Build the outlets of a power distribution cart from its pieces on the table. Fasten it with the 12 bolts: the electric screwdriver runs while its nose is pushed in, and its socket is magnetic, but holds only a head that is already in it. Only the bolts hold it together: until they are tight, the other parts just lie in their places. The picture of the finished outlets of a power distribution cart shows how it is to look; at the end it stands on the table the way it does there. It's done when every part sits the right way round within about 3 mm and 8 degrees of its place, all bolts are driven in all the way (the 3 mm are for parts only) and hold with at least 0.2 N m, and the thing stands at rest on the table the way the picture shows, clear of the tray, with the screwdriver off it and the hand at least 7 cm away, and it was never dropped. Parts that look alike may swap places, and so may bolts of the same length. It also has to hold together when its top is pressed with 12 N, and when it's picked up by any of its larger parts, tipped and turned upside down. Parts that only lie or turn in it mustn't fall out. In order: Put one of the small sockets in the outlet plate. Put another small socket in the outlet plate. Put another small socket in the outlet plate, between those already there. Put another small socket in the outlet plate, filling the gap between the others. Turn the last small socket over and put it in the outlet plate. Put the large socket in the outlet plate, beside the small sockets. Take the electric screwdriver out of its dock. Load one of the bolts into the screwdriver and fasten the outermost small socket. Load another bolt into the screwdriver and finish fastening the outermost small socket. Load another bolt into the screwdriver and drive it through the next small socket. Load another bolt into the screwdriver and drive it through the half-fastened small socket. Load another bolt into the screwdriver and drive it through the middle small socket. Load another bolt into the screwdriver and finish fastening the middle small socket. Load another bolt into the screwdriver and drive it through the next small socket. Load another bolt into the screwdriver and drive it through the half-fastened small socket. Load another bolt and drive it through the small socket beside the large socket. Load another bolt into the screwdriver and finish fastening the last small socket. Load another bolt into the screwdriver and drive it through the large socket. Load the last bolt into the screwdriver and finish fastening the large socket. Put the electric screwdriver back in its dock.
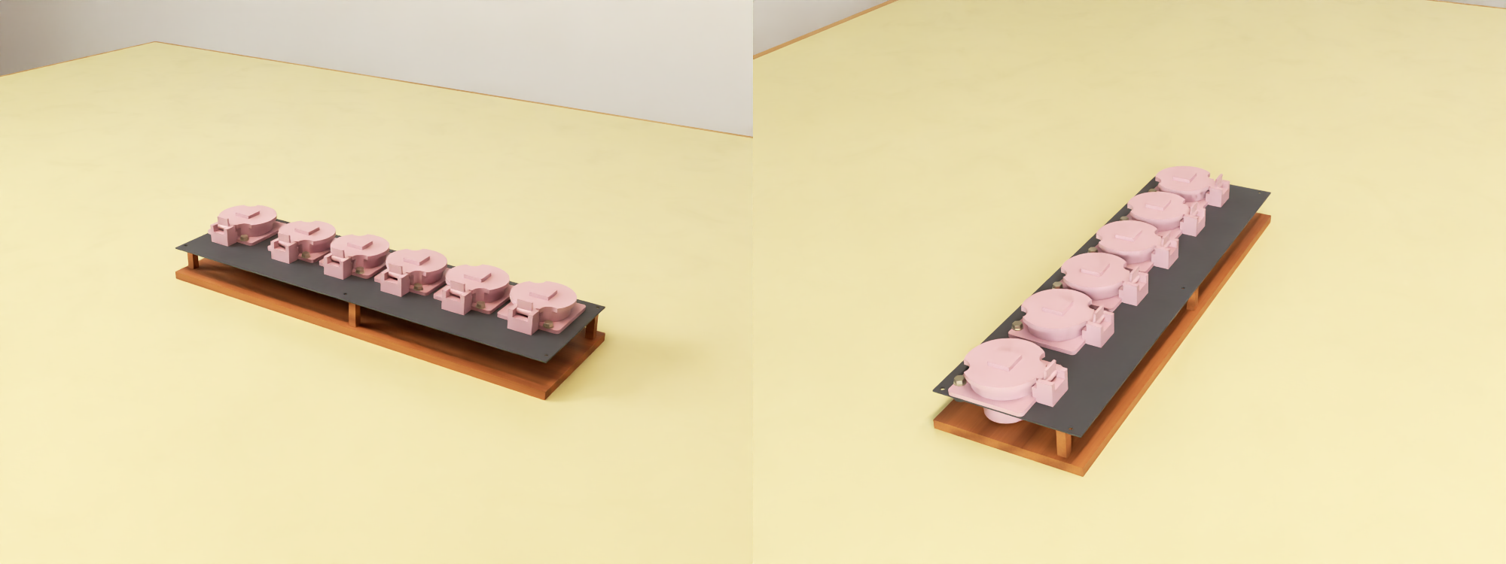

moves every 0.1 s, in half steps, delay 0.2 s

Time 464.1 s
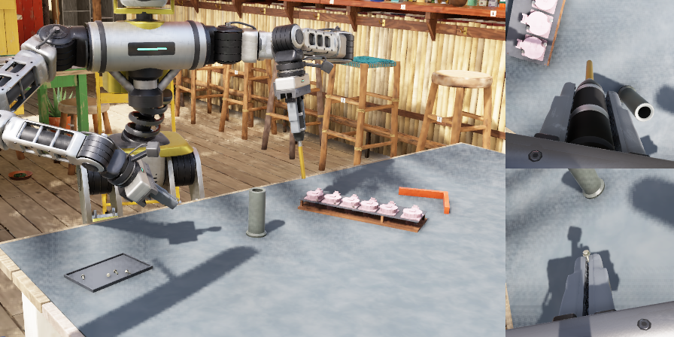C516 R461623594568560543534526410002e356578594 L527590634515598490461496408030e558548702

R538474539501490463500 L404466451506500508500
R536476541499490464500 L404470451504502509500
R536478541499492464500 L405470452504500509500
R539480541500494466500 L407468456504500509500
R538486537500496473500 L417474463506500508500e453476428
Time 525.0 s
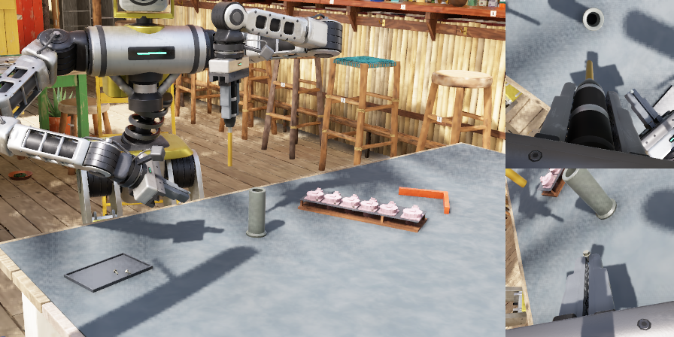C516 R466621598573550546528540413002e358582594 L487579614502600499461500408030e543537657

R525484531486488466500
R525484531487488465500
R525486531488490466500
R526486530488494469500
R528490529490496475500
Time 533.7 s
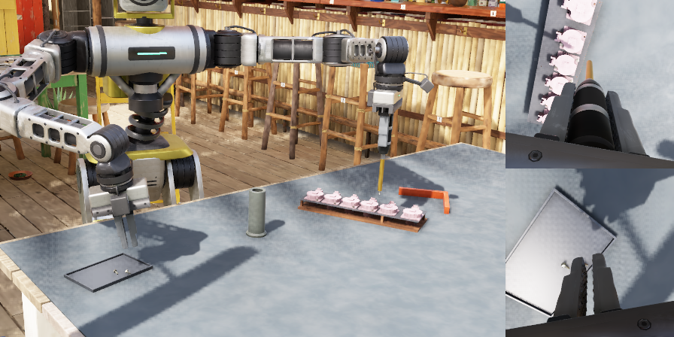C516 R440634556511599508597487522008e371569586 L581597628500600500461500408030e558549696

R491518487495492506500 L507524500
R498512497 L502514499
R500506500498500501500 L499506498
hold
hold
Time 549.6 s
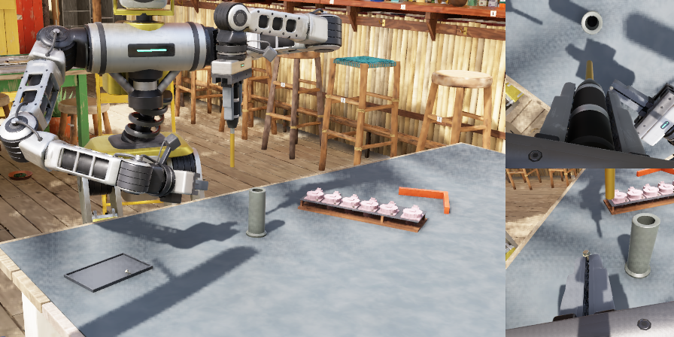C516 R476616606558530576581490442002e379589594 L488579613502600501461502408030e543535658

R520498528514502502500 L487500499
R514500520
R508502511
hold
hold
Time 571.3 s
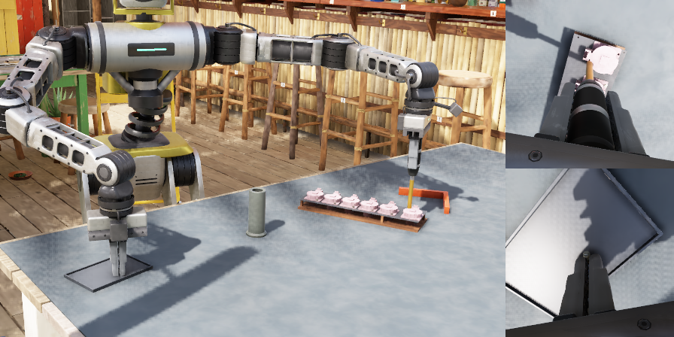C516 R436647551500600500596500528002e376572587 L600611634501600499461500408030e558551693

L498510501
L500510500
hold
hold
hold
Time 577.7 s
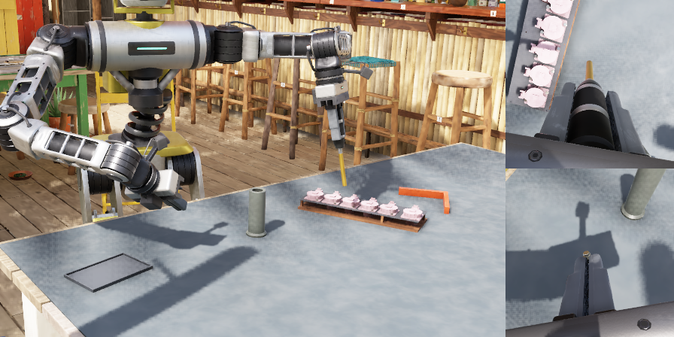C516 R465623592548560564587476456002e376582591 L550593630518598488461496408030e558548708

R531476544535510497500e506526508 L401470472504500509500
R530478545535508495500 L400472473504500509500e492482423
R528480544535508497500e507538510 L400472473505500507500
R530478542532506497500e509536509 L399470471505500507500e479474415
R528488544528504498500 L398474474506500508500
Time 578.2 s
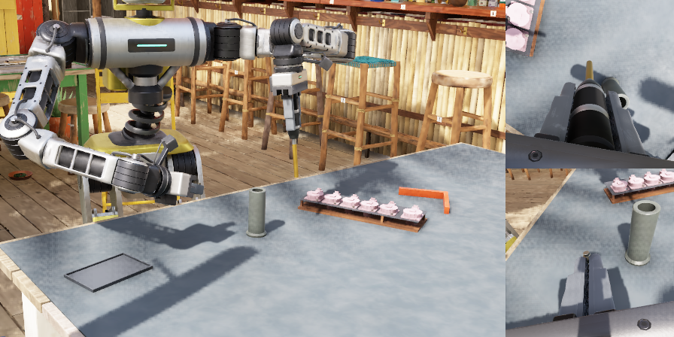C516 R473617604557534575581490443002e379588596 L523586623511599493461497408030e557546688

R527490535519504499500 L399472476505500507500
R521496527512502499500 L401476477503500508500
R513500518 L403476478503500508500
R506500508 L414480480505502507500
L431490483503502505500
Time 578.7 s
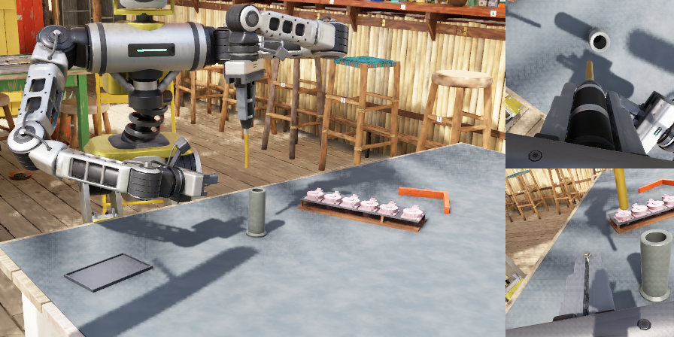C516 R480615613560519578579500439002e382594598 L495579616505600497462499408030e549540664

L455498488502500506500
L479502495
L493502497
Le500494500
L500500500
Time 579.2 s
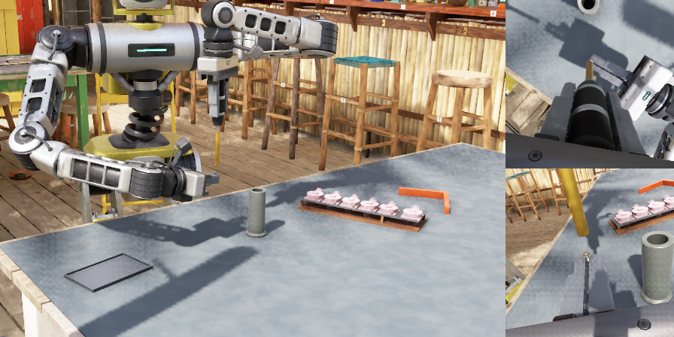C516 R481615614560519578579500439002e382595599 L482578613501600500461500408030e540538653

hold
hold
hold
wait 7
L500502500
L497506500
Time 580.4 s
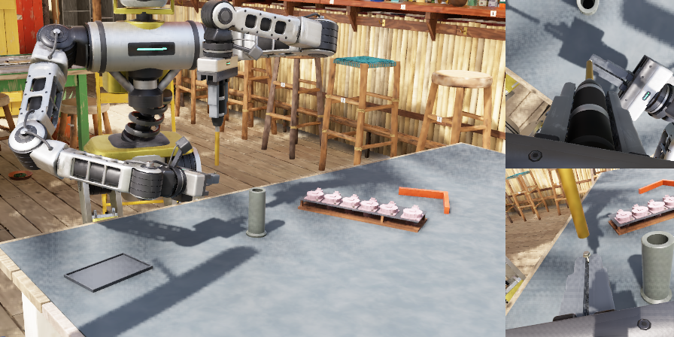C516 R481615614560519578579500439002e382594599 L482578613501600500461500408030e540538653

L497512500
L497514500
L498512501
L498510501
L499508498500504500500
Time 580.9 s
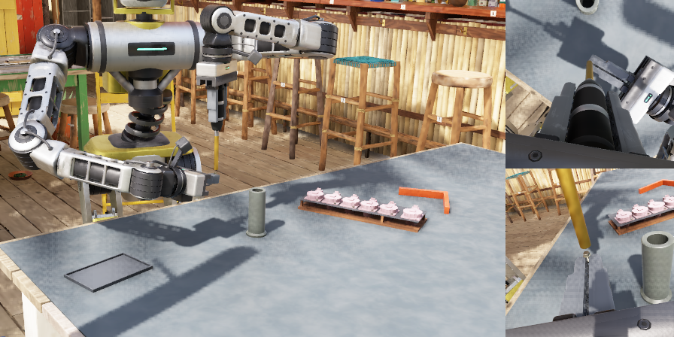C516 R481615614560519578579500439002e382594599 L481581613501600500461500408030e540539652

L499504498500516500500
L500502500500544500500
L500500500500572500500
L500500500500588500500
L499500498499594498500
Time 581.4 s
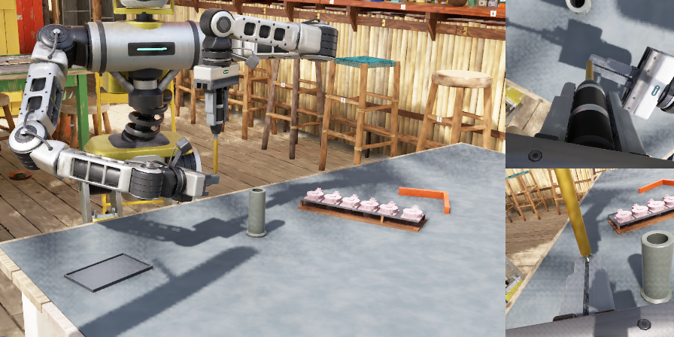C516 R481615614560519578579500439002e382594599 L481583613500600500441500419030e540540652

L499500498499596498500
L500500500500594500500
L500502500500580500500e500502500
L500500500499552498500
L500498500499494498500
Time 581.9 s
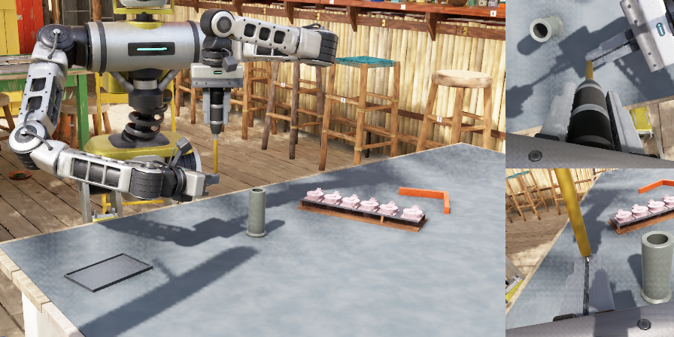C516 R481615614560519578579500439002e382594599 L481583613499600499400499492030e540543652

L500500500500440500500
L500500500502412499500
L501498502502404499500
L501498502499402498500
L501500502499406498500e501486504
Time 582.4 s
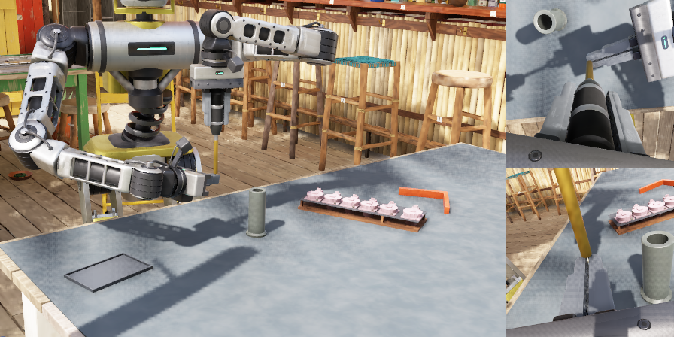C516 R481615614560519578579500439001e382594599 L481583613500600500408500460030e540543652

L502500499500418500500
L502498499500434500500
L500498500499462498500
hold
hold
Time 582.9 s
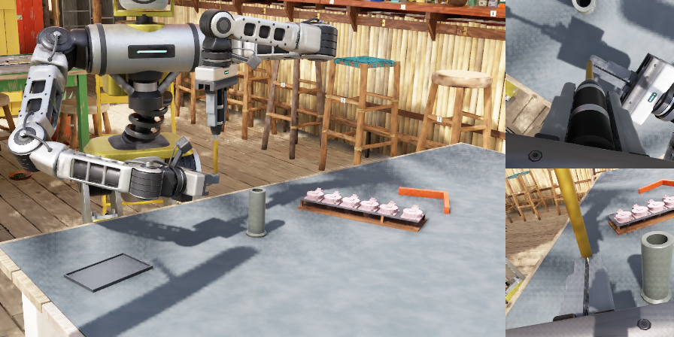C516 R481615613560519578579500439002e382595598 L481583613501600500459500409030e540540652

hold
hold
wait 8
R500500500500500500514
R500500500500500500511
hold
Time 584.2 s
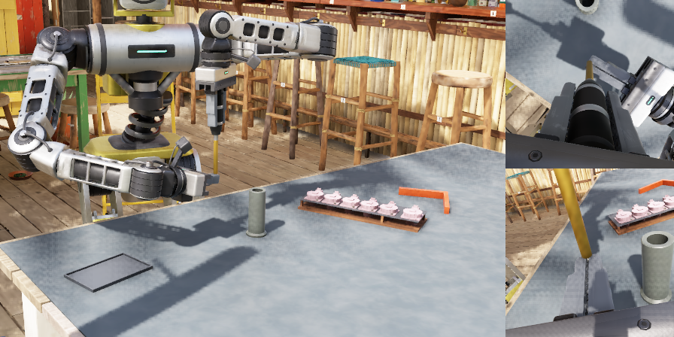C516 R481615614560519578579500439004e382595599 L481583613501600500461500408030e540540652

hold
L500498500
L500496500
L500490500
L504484499
R498498497 L514482502
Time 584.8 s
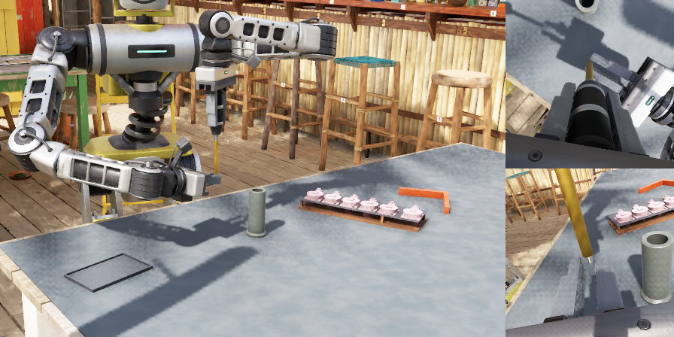C516 R481615614560519578579500439012e382595599 L481583613502600500461500408030e540540652

R491496491 L535486505
R484490482 L558492506
R476482470 L583502507
R471472459 L599510508
R465460451 L606516511
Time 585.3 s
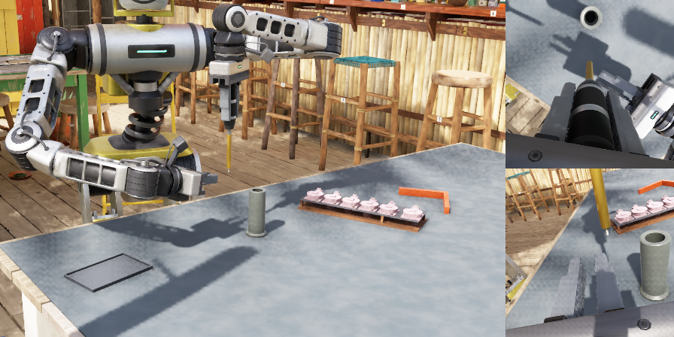C516 R478613611560519578579500439012e381594598 L491580614501600500461500408030e544539657

R462454451 L605518509e534512572
R466458456 L603518507
R475464464 L605516506
R484478477e495480493 L606516508
R492488489 L607514510
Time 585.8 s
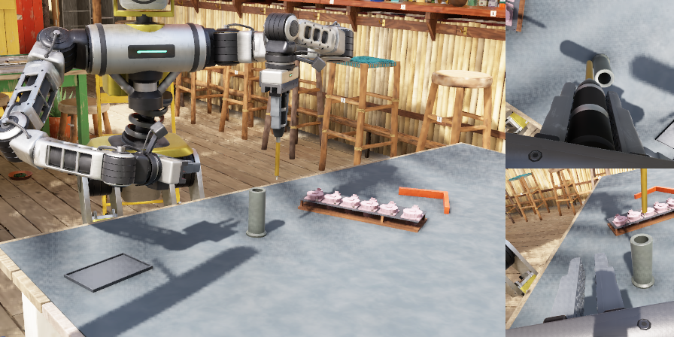C516 R469603599560519578579500439012e375589594 L519585616501600500461500408030e554544675

L607516510
L607518510
L607514505
L605510506
L605512509
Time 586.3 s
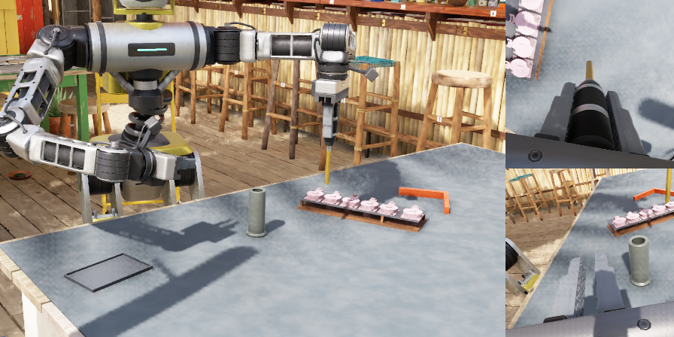C516 R468601596560519578579500439012e374586593 L549590618501600500461500408030e557546688

L605514509
L606516508
L606516508
L602514509
L595516509
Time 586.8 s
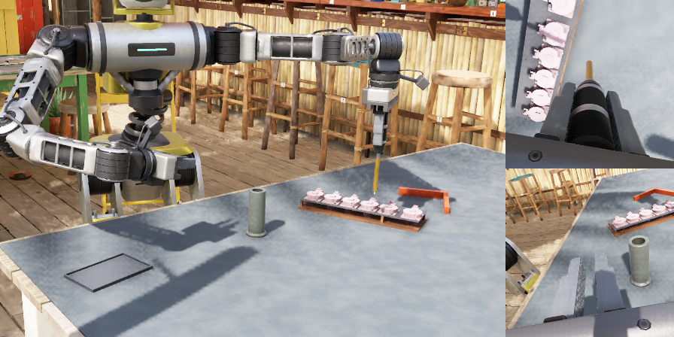C516 R468601596560519578579500439012e375586593 L578594620501600500461500408030e557548689

L582522508
L565528505
L540534501
L518534497
L504524495
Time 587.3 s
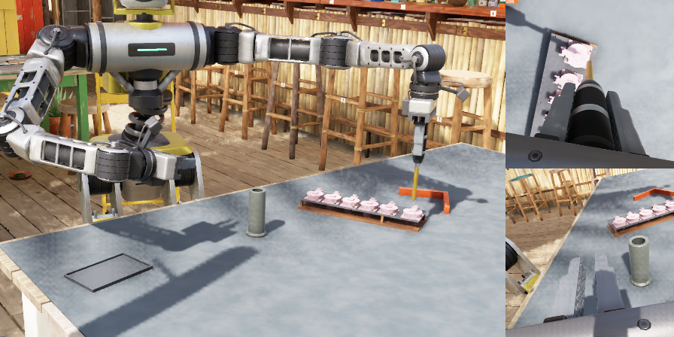C516 R468601596560519578579500439012e375586593 L600600623501600500461500408030e555549680

L499512496
hold
hold
hold
hold
hold
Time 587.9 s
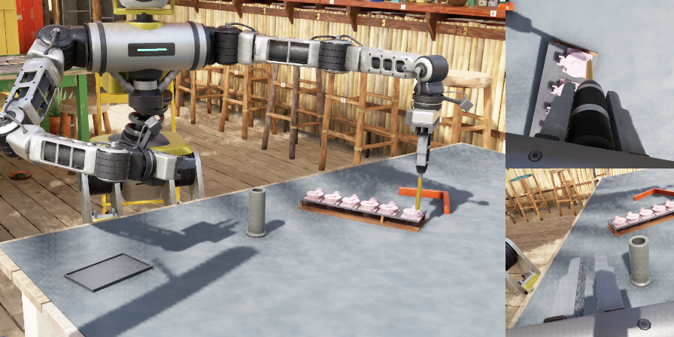C516 R468601596560519578579500439012e375586593 L601605622501600500461500408030e555551678

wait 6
L498502501
L497506500
L499508498
L499508498
L499508498
L500506500
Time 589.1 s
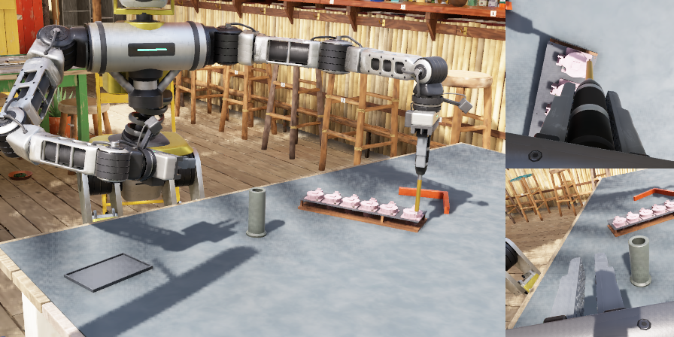C516 R468601596560519578579500439012e375586593 L601607622501600500461500408030e555552678

L500504500
L500502500
L500502500
hold
L500500500
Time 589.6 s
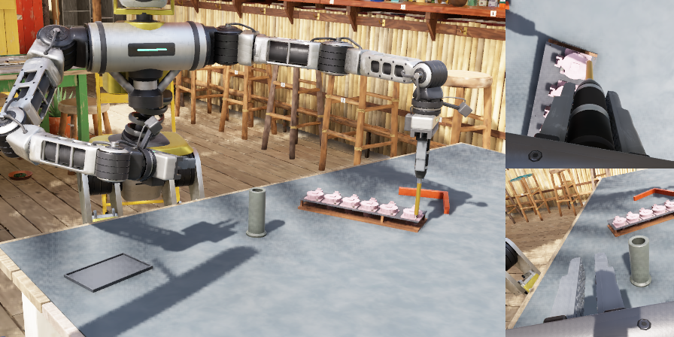C516 R468601596560519578579500439012e375586593 L601608622501600500461500408030e554552677

L502498499
L501498502
hold
L498500501
L497500500
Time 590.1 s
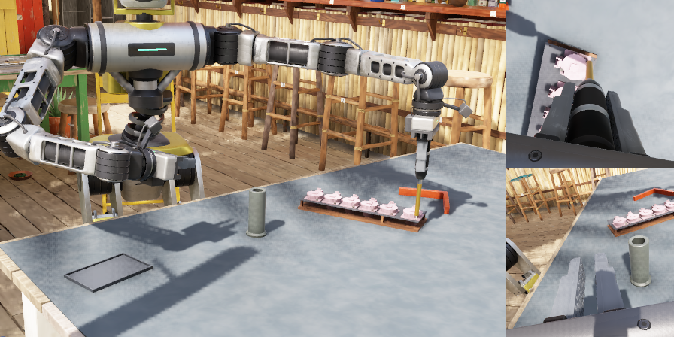C516 R468601596560519578579500439012e375586593 L601609622501600500461500408030e554553677

hold
L499498498
L500498497
L500500497
L500502500498500501500
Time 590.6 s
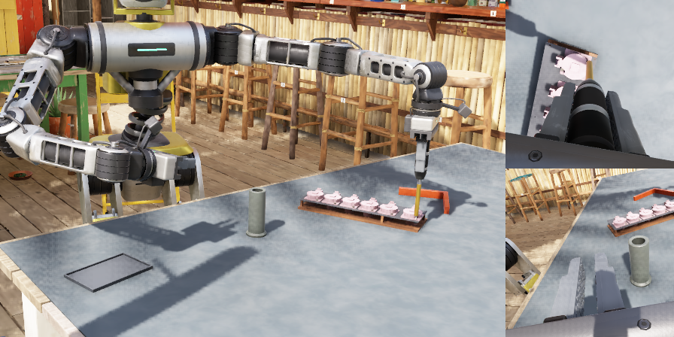C516 R468601596560519578579500439012e375586593 L601609622501600500461500408030e554553678

L500504500
hold
hold
hold
hold
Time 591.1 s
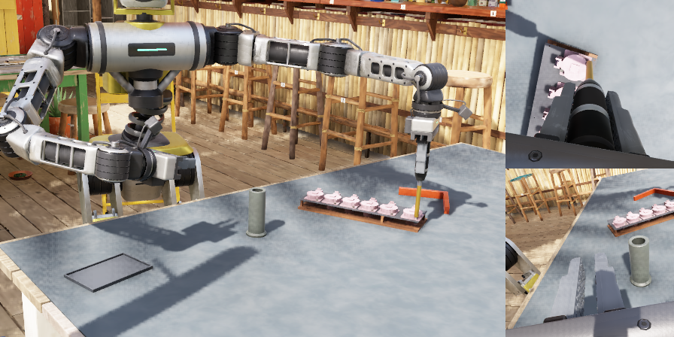C516 R468601596560519578579500439012e375586593 L601610622501600500461500408030e554553677

hold
hold
hold
L500500500
hold
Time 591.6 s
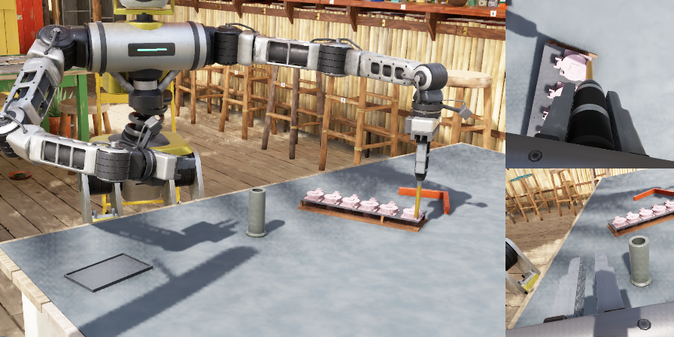C516 R468601596560519578579500439012e375586593 L601610622501600500461500408030e554553677

hold
L497498500
hold
L499498498
L500500497
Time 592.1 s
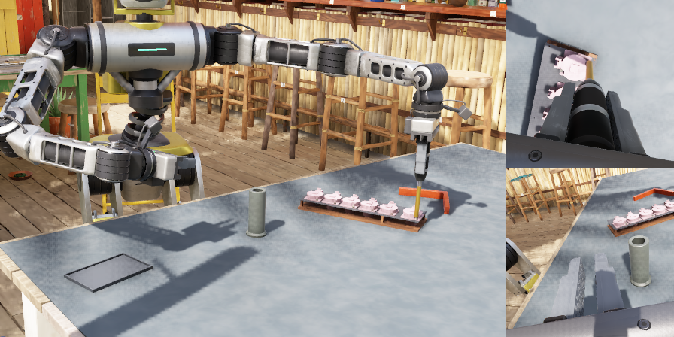C516 R468601596560519578579500439012e375586593 L601610622501600500461500408030e554553677

L500502497
L499504498
L500508500
L500512500
L500514500
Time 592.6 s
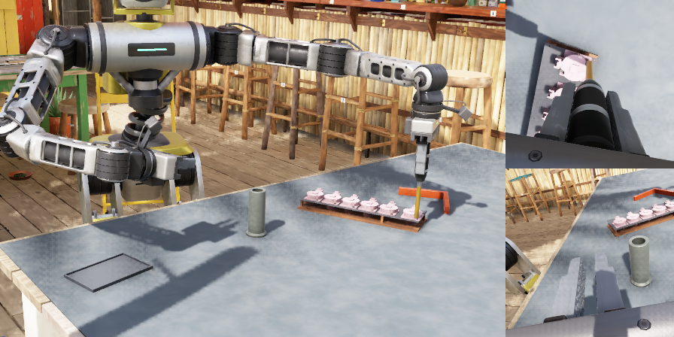C516 R468601596560519578579500439012e375586593 L601610622501600500461501408030e554553677

L499512498
hold
hold
L502510499
hold
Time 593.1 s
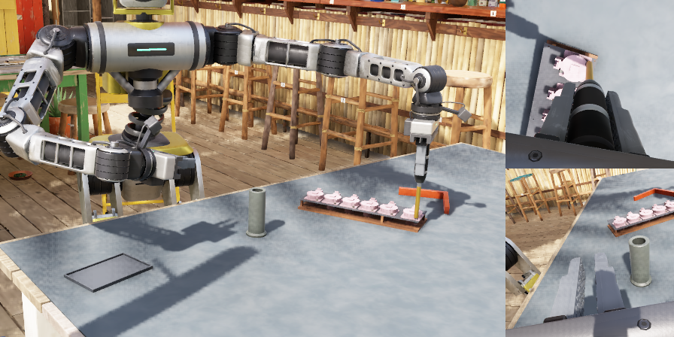C516 R468601596560519578579500439012e375586593 L601611622502600500461501408030e554554677

hold
L499510498
hold
hold
hold
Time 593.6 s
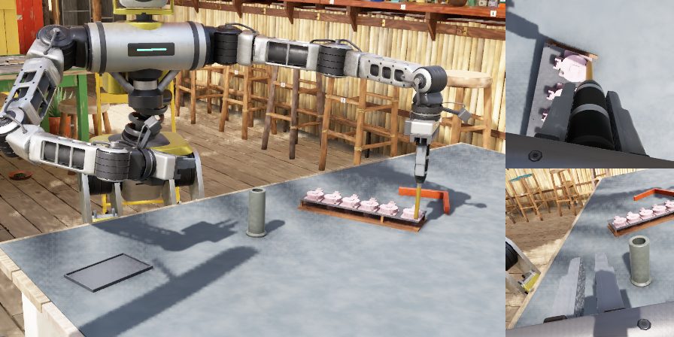C516 R468601596560519578579500439012e375586593 L601611622501600500461501408030e554554677

hold
hold
L502510499
hold
hold
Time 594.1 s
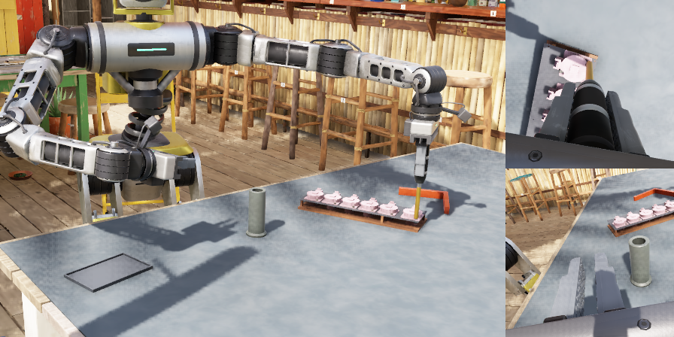C516 R468601596560519578579500439012e375586593 L601611622502600500461501408030e554554677

hold
L499508498
hold
hold
L500508500
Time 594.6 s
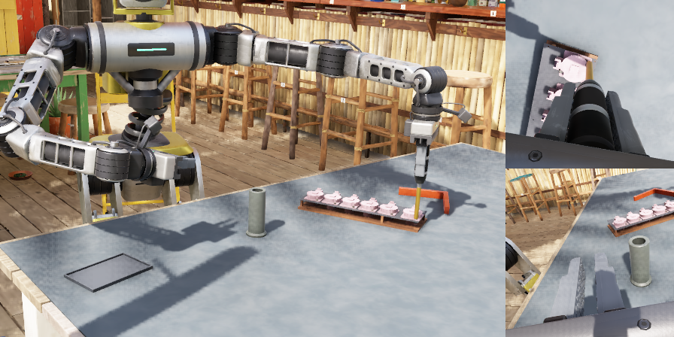C516 R468601596560519578579500439012e375586593 L601612622501600500461501408030e554554677

hold
hold
L502510499
hold
hold
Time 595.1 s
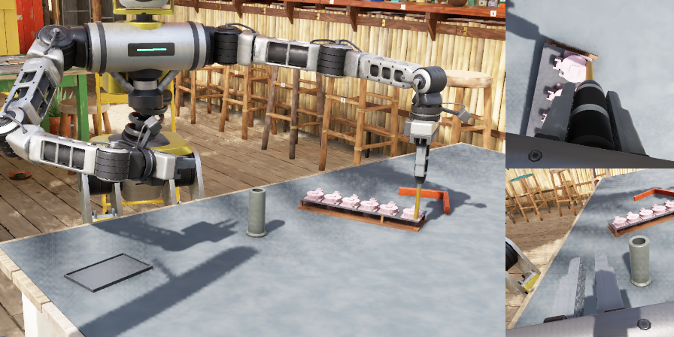C516 R468601596560519578579500439012e375586593 L601612622501600500461500408030e554554677

L499508498
hold
hold
hold
hold
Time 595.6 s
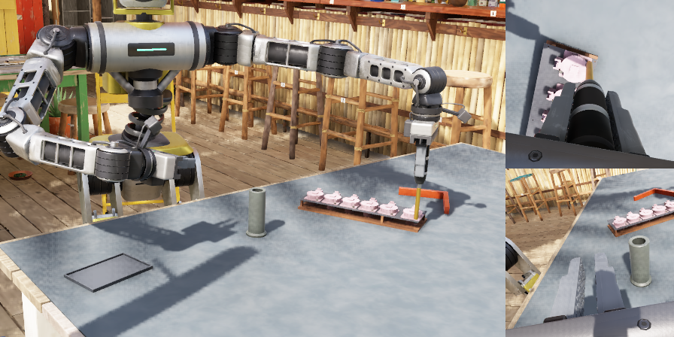C516 R468601596560519578579500439012e375586593 L601612622501600500461500408030e554554677

L500510500
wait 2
L499506498
L499504498
L499502498
L500502500
L500502500
hold
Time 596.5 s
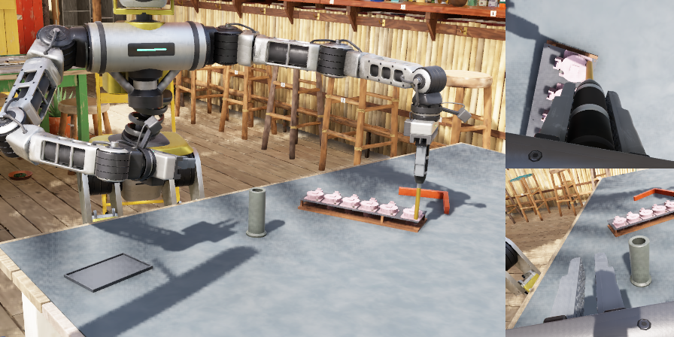C516 R468601596560519578579500439012e375586593 L601611622502600500461501408030e554554677

hold
hold
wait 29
R496500498498500501500 L498504497502500499500
R490498497495500503500 L497504495503500498500
R481496491489500508500 L492504489510500493500
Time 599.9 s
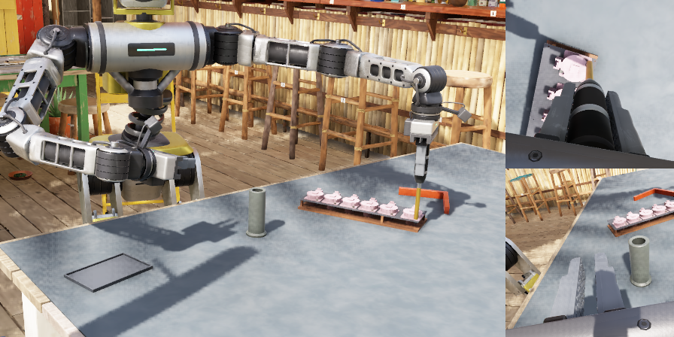C516 R468601596560519578579500439012e375586593 L601611622501600500461500408030e554554677

R470496485482500513500 L487506482518500487500
R459494480477500519500 L481508477524500483500
R451492476472500522500 L479508473525500480500
R448490475470500524500 L479510473528500480500
R445492475470500524500 L480510472526500481500
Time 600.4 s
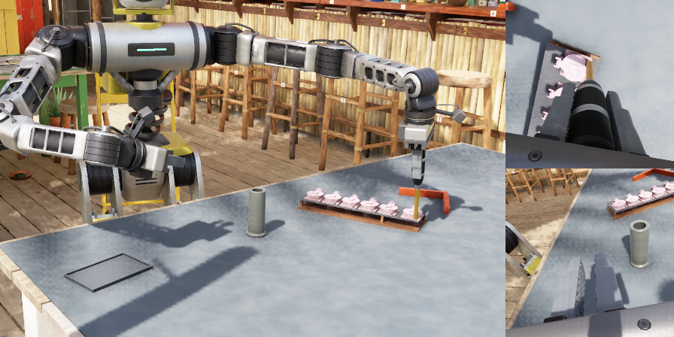C516 R461600594557535574579500439012e368580591 L598612618511599513462516409030e552553671

R446494472471500521500 L485504479520500486500
R446494472471498521500 L491494487511498492500
R447492474470498524500 L495472496500500500500
R446490472470500524500 L494456502493500505500
R445488475470500524500 L482452506489500508500
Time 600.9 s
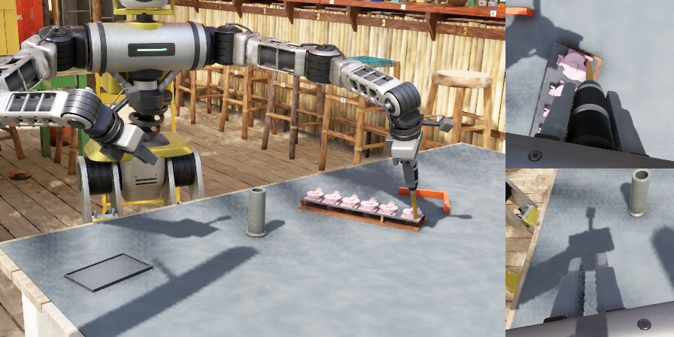C516 R446597587547565560579500439012e358569589 L594613612526591532466540415030e544554656

R444488476470500524500 L461454503485500510500
R443488475469500522500 L434458500487500509500
R444488473469500522500 L412464497489500508500e522480548
R444486473472500522500 L399468496491500509500
R444486473472500522500 L396472498491498509500
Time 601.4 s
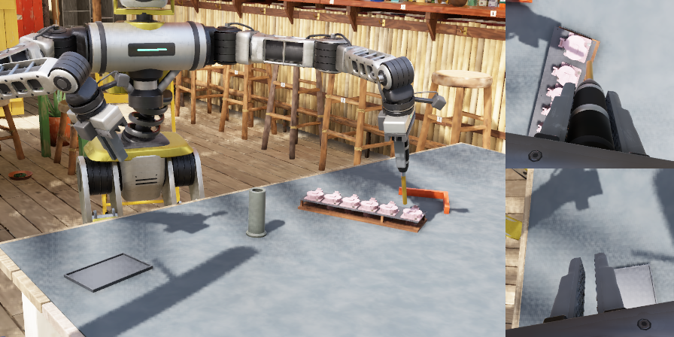C516 R431594580530587538579500439012e351559590 L585601613520595523464529411030e551549668

R444486473470500524500 L394476496491498509500
R446482472470500524500 L393474495491500509500
R450486474473500521500 L392474493491500509500
R459490480477498516500 L391474494491500509500
R471492486485498510500 L391474494491500509500
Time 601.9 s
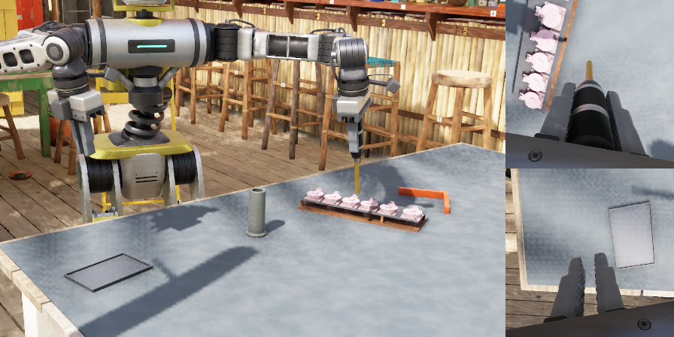C516 R416590572509599512579500438012e345551592 L557594612513598514462518409030e554546676

R484496492492500506500 L392472496491500509500e494488485
R493498497 L394474496491500509500
L396474495491500509500
L401478495493500507500
L408480494492500506500
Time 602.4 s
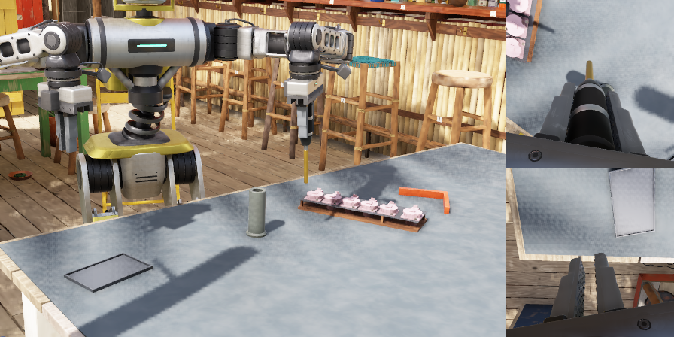C516 R409588569500600500579500439012e343549593 L529587611506600506461508408030e553545673

L426490496493500505500
L447500498496500505500
L470508496498500504500
L489508498e498496497
L497504500
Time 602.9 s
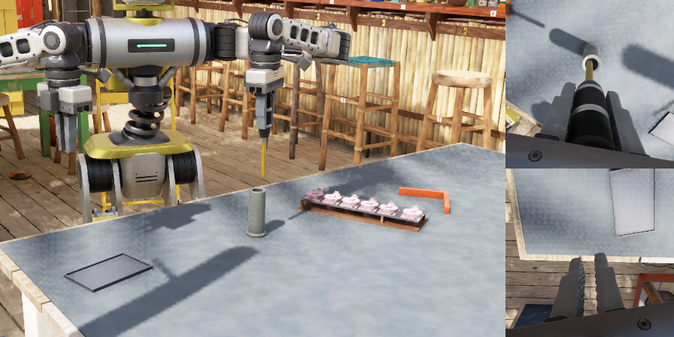C516 R409588569500600500579500439012e343549593 L507583610502600500461500408030e550544666

hold
L500498500
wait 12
L500502500
L500504500
L498514501
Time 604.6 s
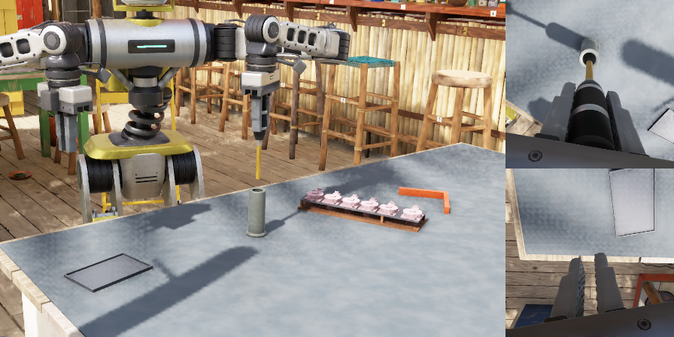C516 R409588569500600500579500439012e343549593 L506585610501600499461500408030e550544665

L498524501
L500538500
L500548497
L500558500
L498564501
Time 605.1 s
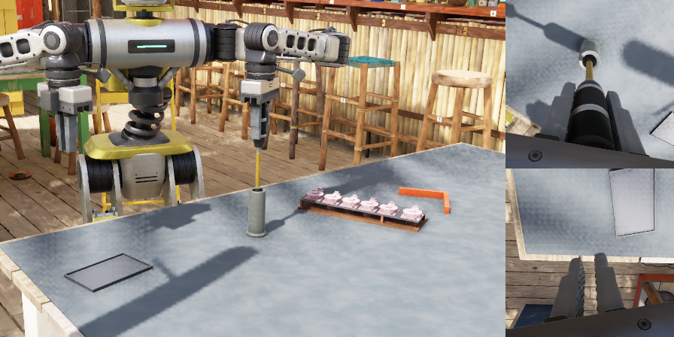C516 R409588569500600500579500439012e343549593 L505590610501600499461500408030e550546666

L498564501
L497562500
L497554500
L497544500
L500530500
